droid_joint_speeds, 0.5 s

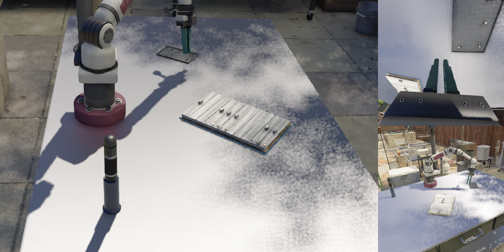R joints -53 56 68 -36 80 78, 327 344 70, 6 -28 -96, 66 73 -17, 11. Camera 69 -1439 925, 13 82 -56, 99 -12 7

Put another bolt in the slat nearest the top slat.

[-0.09, 0.28, -0.59, 0.37, -0.04, 0.99, 0.86]
